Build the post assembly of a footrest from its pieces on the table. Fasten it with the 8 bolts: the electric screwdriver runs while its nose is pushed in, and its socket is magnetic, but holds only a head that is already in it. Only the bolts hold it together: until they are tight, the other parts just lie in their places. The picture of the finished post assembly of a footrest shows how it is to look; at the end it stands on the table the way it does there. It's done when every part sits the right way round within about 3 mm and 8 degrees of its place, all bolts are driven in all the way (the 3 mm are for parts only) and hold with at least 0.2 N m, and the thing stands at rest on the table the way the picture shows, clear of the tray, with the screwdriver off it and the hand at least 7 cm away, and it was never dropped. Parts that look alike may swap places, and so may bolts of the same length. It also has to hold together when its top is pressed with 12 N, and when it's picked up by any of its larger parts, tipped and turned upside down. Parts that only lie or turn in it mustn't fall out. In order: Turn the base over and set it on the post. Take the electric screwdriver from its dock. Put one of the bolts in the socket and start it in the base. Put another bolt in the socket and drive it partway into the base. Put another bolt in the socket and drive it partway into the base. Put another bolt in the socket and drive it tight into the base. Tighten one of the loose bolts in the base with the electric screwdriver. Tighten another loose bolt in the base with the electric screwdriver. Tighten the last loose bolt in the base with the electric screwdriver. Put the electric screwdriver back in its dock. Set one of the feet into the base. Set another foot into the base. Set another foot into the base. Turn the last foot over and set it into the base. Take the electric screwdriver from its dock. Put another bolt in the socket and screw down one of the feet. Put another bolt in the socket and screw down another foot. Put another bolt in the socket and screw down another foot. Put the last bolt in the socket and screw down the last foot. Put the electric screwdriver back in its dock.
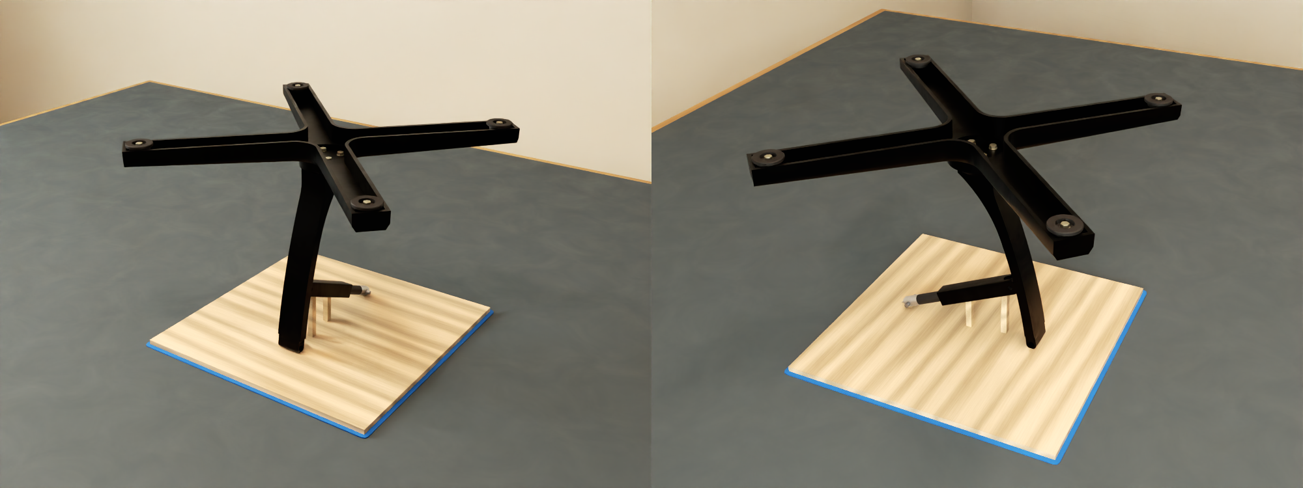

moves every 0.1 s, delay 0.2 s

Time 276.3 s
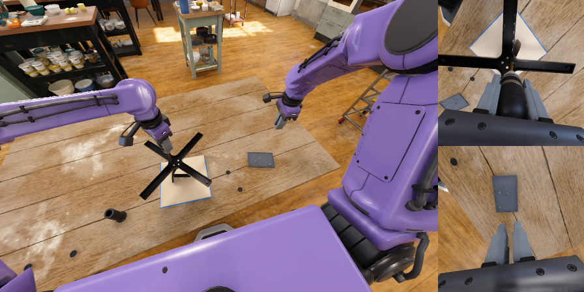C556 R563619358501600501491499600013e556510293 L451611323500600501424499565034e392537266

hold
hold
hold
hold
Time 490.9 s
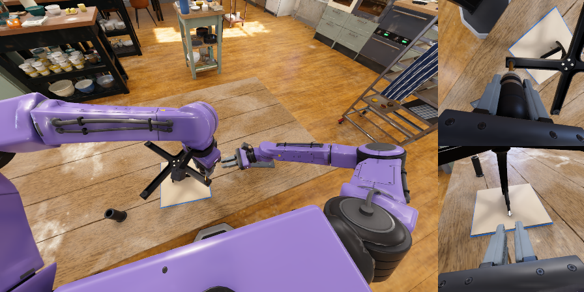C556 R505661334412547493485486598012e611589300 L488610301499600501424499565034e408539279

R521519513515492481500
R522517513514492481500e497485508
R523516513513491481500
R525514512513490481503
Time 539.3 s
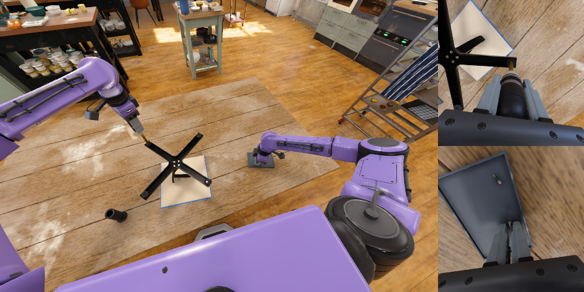C556 R553687347492600501484500401010e611588301 L419610347499600501424499565034e386554269

hold
hold
hold
hold
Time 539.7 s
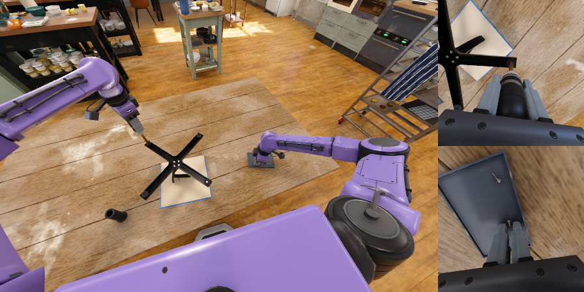C556 R553686347492600501484500401010e611587301 L419610347499600501424499565034e386554269

hold
R500501500
R499502500
R499504500
R499505500
R500505500
R500500500 L500499500
hold
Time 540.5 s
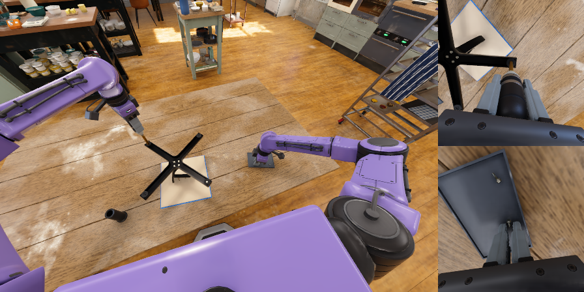C556 R553687347492600501484500401010e610588301 L419610347499600501424499565034e386554269

L500500501
hold
hold
hold
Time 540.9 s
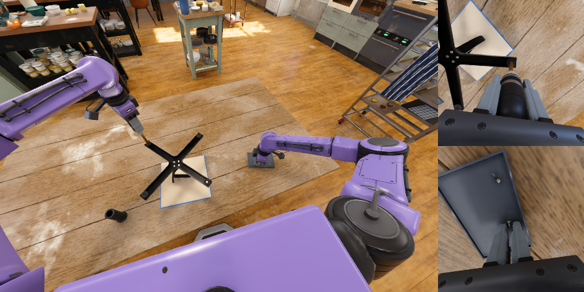C556 R553687346492600501484500401010e611587301 L419610346499600500424499565034e386554269

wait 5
R500501500
R500501500500500500490
hold
hold
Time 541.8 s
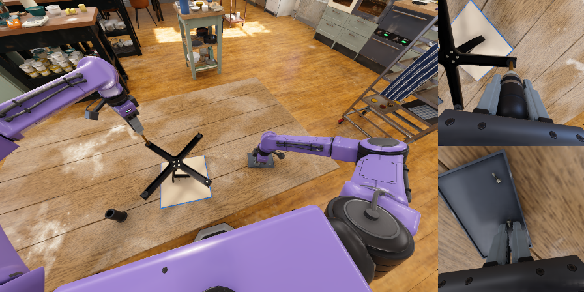C556 R553687347492600501484500401005e611587301 L419610347499600501424499565034e386554269

hold
hold
hold
hold
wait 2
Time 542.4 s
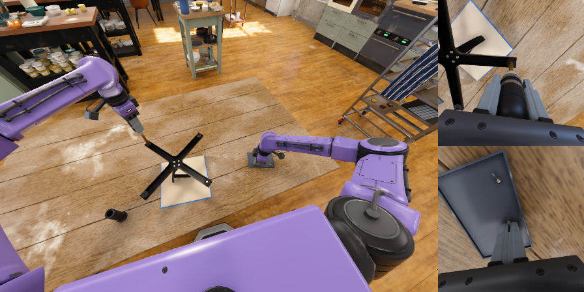C556 R553687347492600501484500401002e611587301 L419610347500600501424499565034e386554269

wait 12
R499495500
R499484500
R496474499499504502500
R491470497498511505500
R484476495497517507500
R480486495496521509500
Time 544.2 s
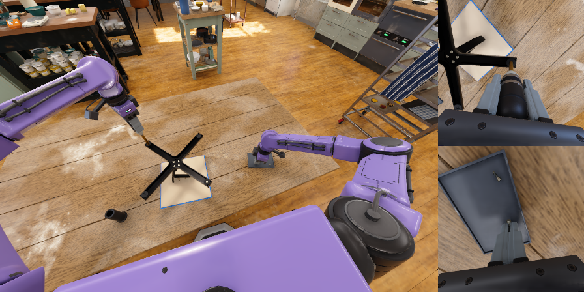C556 R552680346490599501480499402002e612585300 L419610346499600500424499565034e386554269

R478494495495522510500
R477499495495523510500
R477501495494523510500
R478501495494522510500
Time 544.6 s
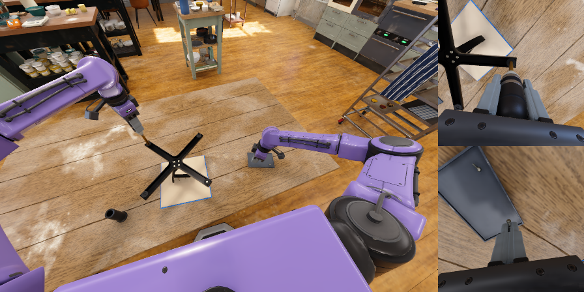C556 R545677344480598500458491410002e613584299 L419610346500600500424499565034e386554269

R479501495493522510500e499506499
R480500494492522510500
R480500494491522510500
R480499495491522510500
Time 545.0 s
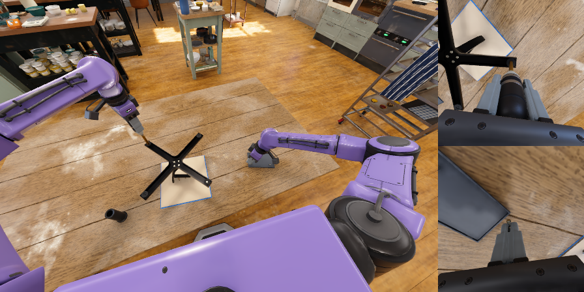C556 R539677343471596499440481422002e612585299 L419610346500600500424499565034e386554269

R481499495491522509500
R481499495490522509500
R480499494489521509500
R480498495489521509500
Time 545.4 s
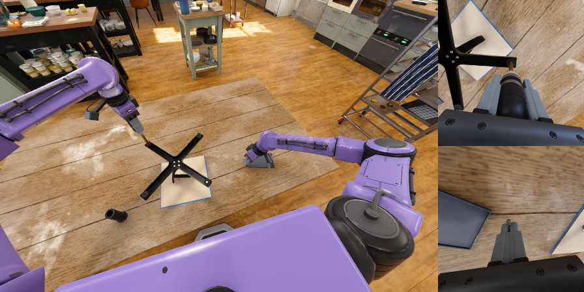C556 R532677342460592498426467441002e612587299 L419610346499600500424499565034e386554269

R480497495488521509500
R480497495488521509500
R481496494487520510500
R481496495486519510500
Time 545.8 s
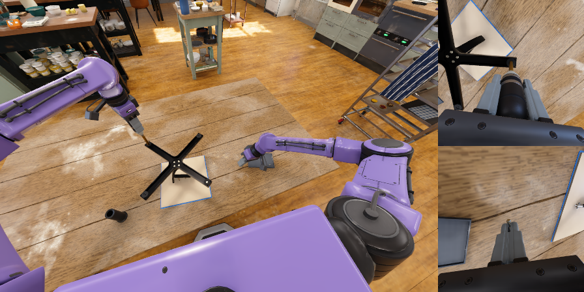C556 R525676340450587497418452468002e611587300 L419610346499600500424499565034e386554269

R482496495486519509500
R482495496486519509500e499507499
R482494495485519509500
R482494495484518509500
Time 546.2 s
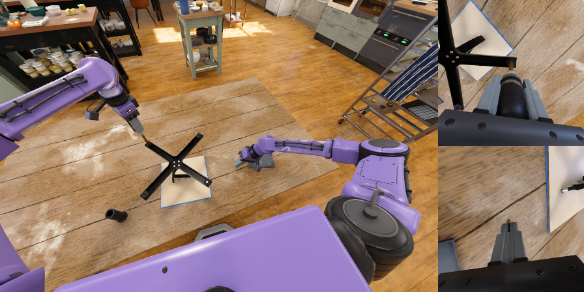C556 R519675338441580496420441494002e611588300 L419610346499600500424499565034e386554269

R482493495484518509500 L500499500
R483493495483517508500 L500495500
R483493495483517508500 L504490499500499500500
R484493495483516509500 L513481498500497500500
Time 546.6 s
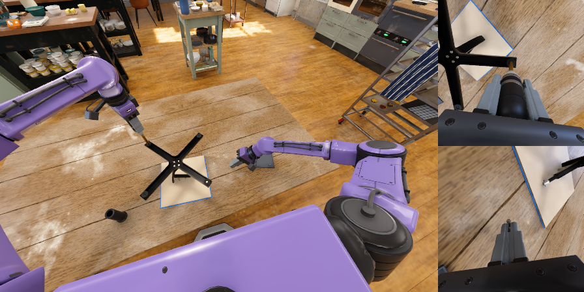C556 R514673337433574496426435518002e611590300 L419610346499600500424499565034e386554269

R485492494482516509500 L527478495500495500500
R486491495482516509500 L544484490500492500500e512486506
R487491495481515508500 L556492488500489500500
R486491495481515508500 L563497487500488500500
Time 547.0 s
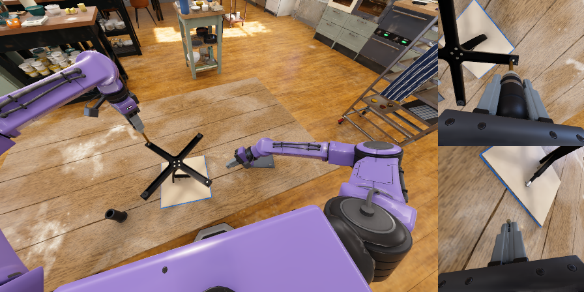C556 R509670336425566495440435546002e610591300 L426605345499600501421499561034e389550270

R486491495480514508500 L565498486500487500500e523485514
R486490495480514508500 L567496486500487500500
R487490495480513508500 L567495485500487499500
R487489495480512509500 L566496485500487499500e532485515
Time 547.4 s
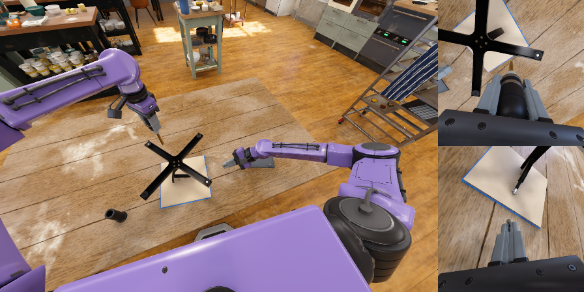C556 R505668334419559494453442566002e610593300 L444604341499600500414499551034e396545274

R488489494479512509500 L565497485500486500500
R488488495479511508500 L565497486500486500500
R488489495478511508500 L565497486500487500500e541487514
R489488496478510508500e499509496 L566497486500487499500
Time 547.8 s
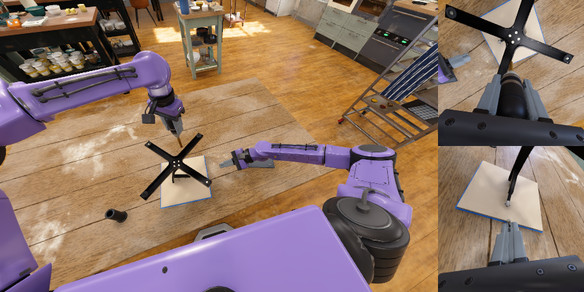C556 R500664333413548493470457585002e609595299 L467603336499600500406499535034e407539278

R489489495478510508500 L562504487501488499500
R490488495478509508500 L555519489501489499500
R490489496478508508500 L542532492500492500500
R491490496480507507500 L525540495500495500500e518516512
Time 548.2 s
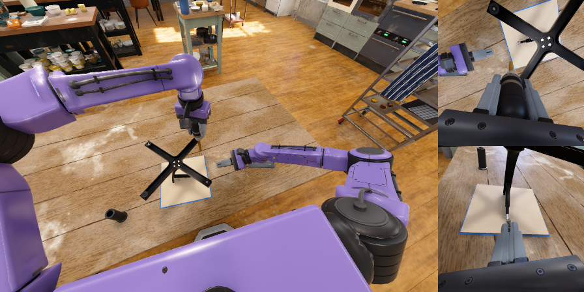C556 R497661332408539492483478596002e609598298 L487605332499600500402499522034e421537283

R492491497484505506500 L511538497
R494493498488504504500 L503530498
R496495498 L500520499
R498497498496501501500
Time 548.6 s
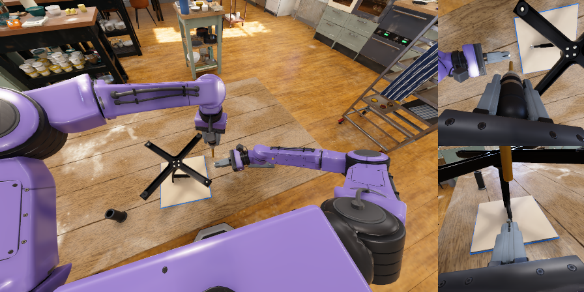C556 R494658331405530492490496599002e608599298 L494617331499600500402499518034e426541286

L500504499
hold
hold
R500500500 L499499500
